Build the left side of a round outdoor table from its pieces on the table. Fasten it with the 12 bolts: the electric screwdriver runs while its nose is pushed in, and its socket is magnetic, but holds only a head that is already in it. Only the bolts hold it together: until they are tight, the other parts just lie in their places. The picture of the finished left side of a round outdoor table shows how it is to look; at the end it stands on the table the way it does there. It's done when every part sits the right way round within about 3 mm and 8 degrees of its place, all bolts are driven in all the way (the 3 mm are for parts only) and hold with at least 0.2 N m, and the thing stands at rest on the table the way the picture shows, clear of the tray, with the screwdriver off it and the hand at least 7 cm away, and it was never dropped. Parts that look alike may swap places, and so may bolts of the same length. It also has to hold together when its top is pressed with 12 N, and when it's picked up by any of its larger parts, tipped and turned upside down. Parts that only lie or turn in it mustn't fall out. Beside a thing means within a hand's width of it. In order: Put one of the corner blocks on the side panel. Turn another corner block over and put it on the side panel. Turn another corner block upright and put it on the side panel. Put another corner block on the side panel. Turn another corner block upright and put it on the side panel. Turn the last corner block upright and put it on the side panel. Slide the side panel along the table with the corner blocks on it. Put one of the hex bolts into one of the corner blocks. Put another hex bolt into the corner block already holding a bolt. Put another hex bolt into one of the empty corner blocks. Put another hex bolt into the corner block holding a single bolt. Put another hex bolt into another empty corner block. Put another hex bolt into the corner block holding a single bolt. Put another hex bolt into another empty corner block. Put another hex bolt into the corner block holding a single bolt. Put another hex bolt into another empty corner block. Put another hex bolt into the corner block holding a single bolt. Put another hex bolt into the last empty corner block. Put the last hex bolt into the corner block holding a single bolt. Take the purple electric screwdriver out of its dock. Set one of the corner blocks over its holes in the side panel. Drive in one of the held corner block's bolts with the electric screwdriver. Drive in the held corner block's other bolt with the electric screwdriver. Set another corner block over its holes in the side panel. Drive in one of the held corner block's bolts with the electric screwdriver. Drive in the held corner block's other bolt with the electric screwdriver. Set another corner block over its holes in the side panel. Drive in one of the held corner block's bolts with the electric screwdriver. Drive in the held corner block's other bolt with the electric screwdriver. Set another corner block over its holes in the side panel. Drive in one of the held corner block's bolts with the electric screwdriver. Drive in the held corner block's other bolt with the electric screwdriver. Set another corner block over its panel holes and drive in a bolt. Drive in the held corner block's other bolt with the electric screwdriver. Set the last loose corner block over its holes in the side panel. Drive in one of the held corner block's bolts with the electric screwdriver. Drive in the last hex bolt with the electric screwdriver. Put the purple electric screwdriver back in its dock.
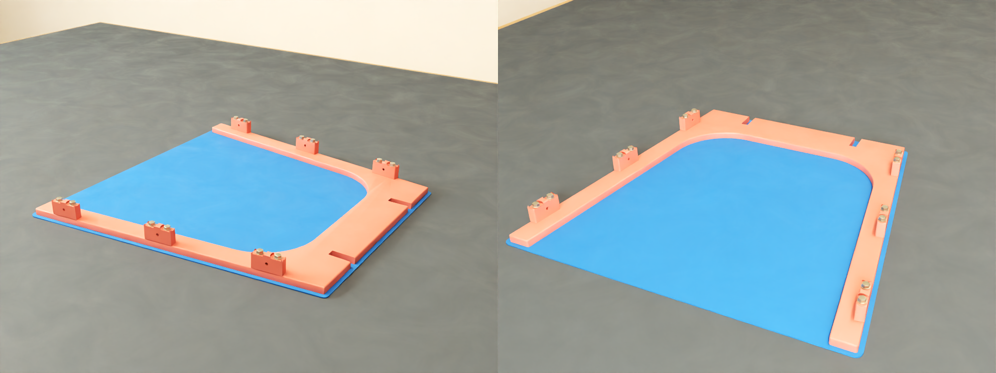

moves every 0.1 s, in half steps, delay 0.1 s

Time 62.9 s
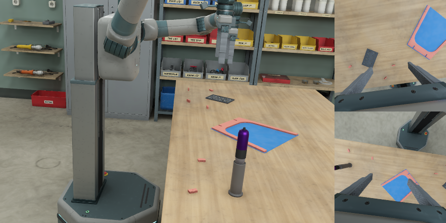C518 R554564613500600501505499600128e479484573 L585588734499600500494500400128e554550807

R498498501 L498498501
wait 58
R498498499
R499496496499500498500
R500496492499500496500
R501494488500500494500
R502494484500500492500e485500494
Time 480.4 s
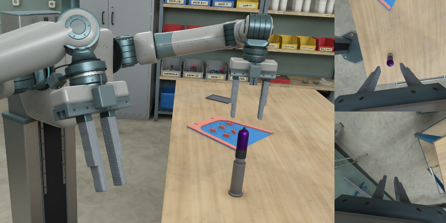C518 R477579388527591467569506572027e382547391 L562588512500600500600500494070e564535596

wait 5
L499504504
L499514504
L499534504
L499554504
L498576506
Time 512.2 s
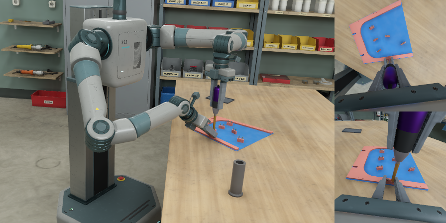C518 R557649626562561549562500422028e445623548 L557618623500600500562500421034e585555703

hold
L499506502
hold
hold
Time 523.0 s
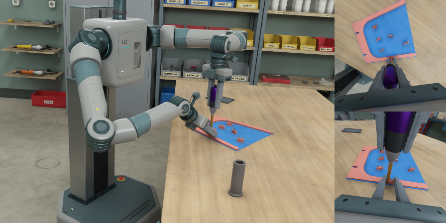C518 R557649626562561549562500422028e445623549 L555618627500600500562500422034e586555705

L499504502
L499492502e499508502
Re502502501 L498482501e501472504
L498472501
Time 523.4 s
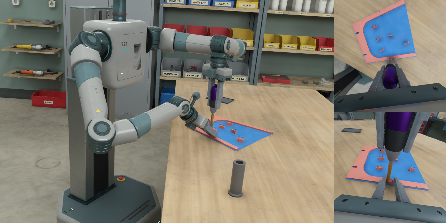C518 R557649626562561549562500422028e446624548 L555617627500600500562500422034e586566704

L501468496e500464500
L506468491
L510484486
L512500485
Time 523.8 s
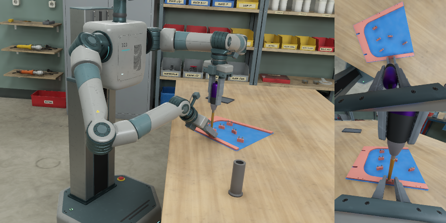C518 R557649626562561549562500422028e446625548 L555614626500600500562500422034e586560704

L509512488
L506518493
L501518498
L500514500
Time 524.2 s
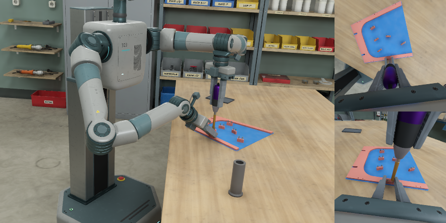C518 R557649626562561549562500422028e446625548 L557616624500600500562500422034e585561703

L498510501
L498508501
hold
L499510502
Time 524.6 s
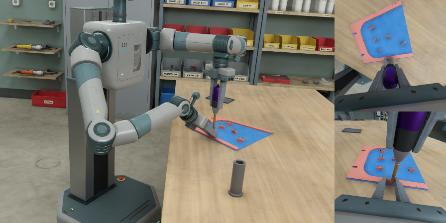C518 R557649626562561549562500422028e446625548 L557617624500600500562500422034e585562702

L500510500
L498510499
L498510501
L498510501
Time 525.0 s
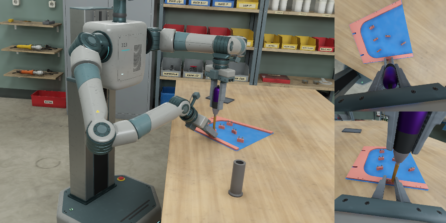C518 R557649626562561549562500422028e446625548 L557618623500600500563500422034e585562702

hold
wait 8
L498504501
L498498501
L498488501
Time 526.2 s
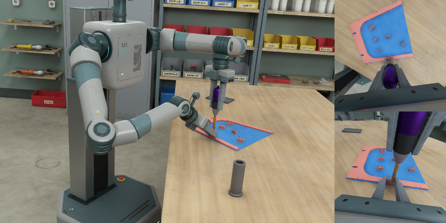C518 R557649626562561549562500422028e446625548 L557618623500600500562500422034e585563702

L498478501
L498460501
L498438501e499458498
L498420501e496428501
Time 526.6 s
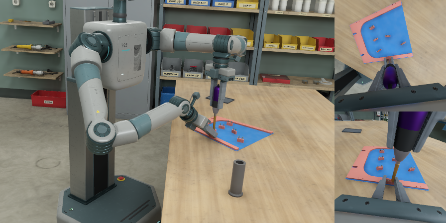C518 R557649626562561549562500422028e446625548 L557616623500600500562500422034e585561702

L498412501
R498502499 L498418501
L498430501
L498454501e494468498
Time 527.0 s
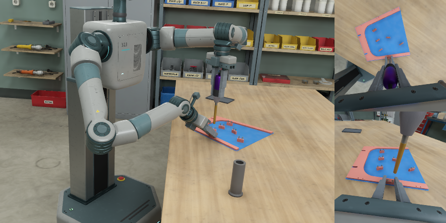C518 R557649626562561549562500422028e446625548 L557603623500600500562500422034e584550702

R498502499500500500515 L498474501
R498502499500500500511 L499488502
hold
R499498504
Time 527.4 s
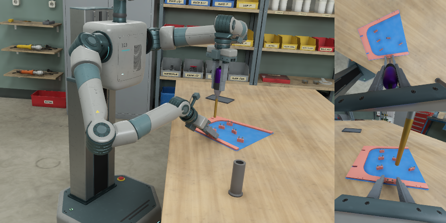C518 R557650626562561549562500422039e445625548 L557597623500600500562500422034e584546702

hold
hold
hold
hold
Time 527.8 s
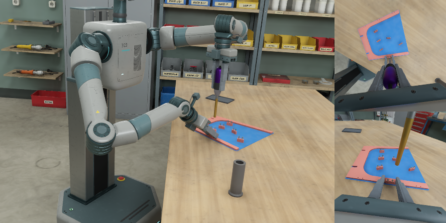C518 R557650626562561549562500422039e446625548 L557597623500600500562500422034e584545702

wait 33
R498496501 L499496504
R496490499 L503496511
R492480498 L508494523500498500500
R490468497 L518492540500496500500
R492458500498498501505 L526490557500492500500
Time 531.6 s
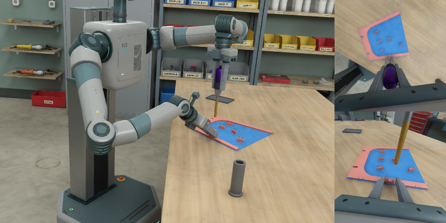C518 R557648626562561549562500422039e445625548 L558597625500600500562500422034e584546704

R500452515498494501500 L535490571500490500500e512480578
R512452532498488501500 L540490581500490500500e511474590
R532462560500482500497 L543490586500490500500
R547472581499478502500 L545488589499488502500
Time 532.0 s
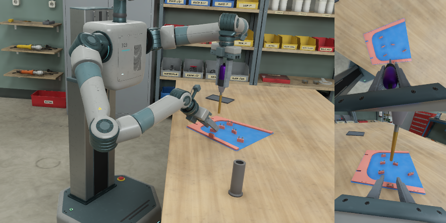C518 R557641628560562551565500424044e449621546 L564596637500600500566500425034e586543715

R559480598499474502500e610480546 L544490590500488500500
R565482606498470499500 L544490590502488501500
R566484609498470499500 L542490590502490501500
R566486609500470500500 L541490587502490501500
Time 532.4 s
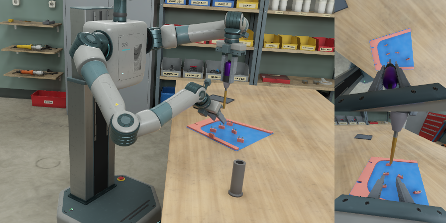C518 R567638644551563559576500435041e466618553 L571595652500600500571500430034e587543732

R565488604501472498500 L541490586500488500500
R562492599501472498500 L543488586500488500500e489504588
R553504587501476498500 L543488588500488500500
R544512570502482499500 L541488586500490500500
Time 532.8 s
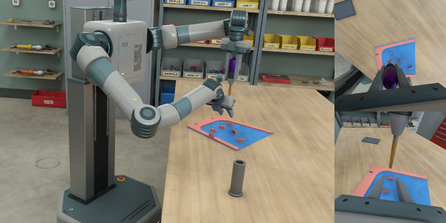C518 R578637662540562567586500449041e483615565 L579594666499600499576500435034e586545747

R529526547502488499500 L537488578502490501500
R516530527501492498500 L534490567502492499500
R507530512 L526490550502492499500
R501524504 L517492536
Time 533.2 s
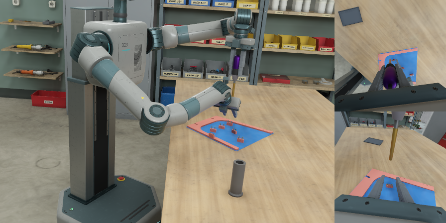C518 R584641669535562570590500456041e491615574 L586593679499600500579500439034e584546760

L509494521
R498506499
hold
hold
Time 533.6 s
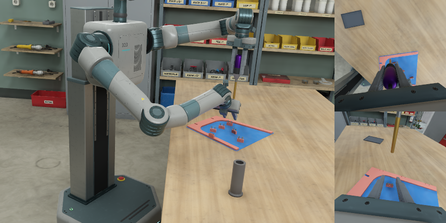C518 R584644670535562570590499456041e491617576 L588593683499600500580500440034e582547764

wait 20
R496500499500502500500
R499506498500504500496
R499514498
R499520496502504501500
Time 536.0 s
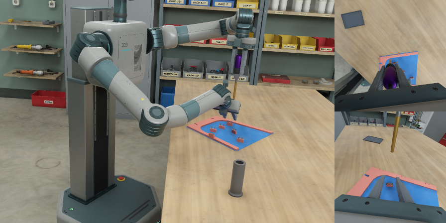C518 R584644670536562570589500455037e491617575 L588593683499600500580500440034e582547764

R497524497
R497526497500504500500
R498522499
R498514499
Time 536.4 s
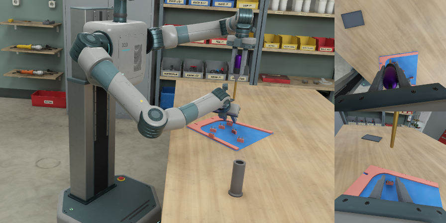C518 R584648669537562570588500453037e489619576 L588593683499600500580500440034e582547764

R498508499
hold
hold
R498498501500500500463
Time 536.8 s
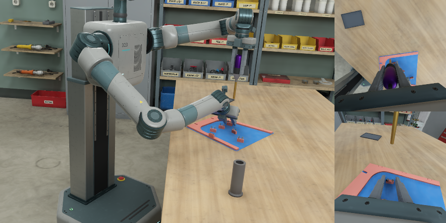C518 R584650669537562569588500453037e489620576 L588593683499600500580500440034e582547764

hold
hold
hold
hold
hold
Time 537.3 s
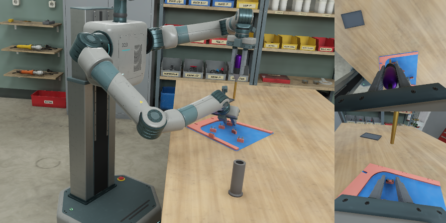C518 R584651669537562569588500453028e489620576 L588593683499600500580500440034e582547764

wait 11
R496494499
R496490499
R496480499
R498468499
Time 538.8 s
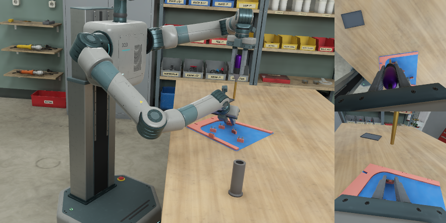C518 R584650669537562569588500453028e489620576 L588593683499600500580500440034e582547764

R508458502500502500500
R523452506500504500500
R544458512500510500500
R566468516500516500500
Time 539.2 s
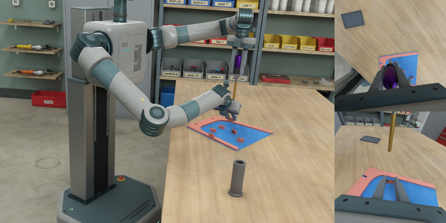C518 R586644670538562569587500452028e491617576 L588593683500600500580500440034e582547764

R578482519501520498500
R578494519501520498500
R562500515501516498500
R541504509
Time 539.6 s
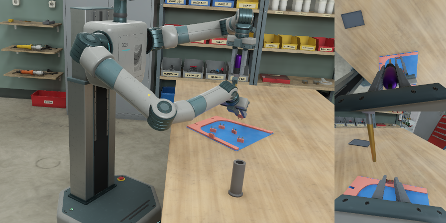C518 R599641673545562565582500443028e498614583 L588593683500600500580500440034e582547764

R522504504501506498500
hold
hold
hold
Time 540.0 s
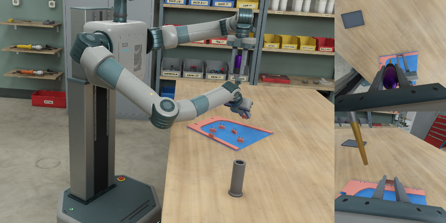C518 R603642674547561563580500440028e500613587 L588593683499600500580500440034e583547764

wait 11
R498498499 L499496498
R498504499 L508500492
R498510499 L523504483
R498518499 L545512471
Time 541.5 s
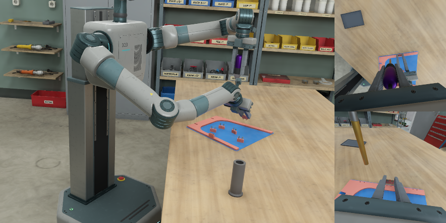C518 R604643674547561563580500440028e500613587 L589593682499600500580501440034e583547764

R498522499 L560518462e512506464
R498522499498502499500 L564526461
R496520501 L557532465499500498500
R496514501 L540540475
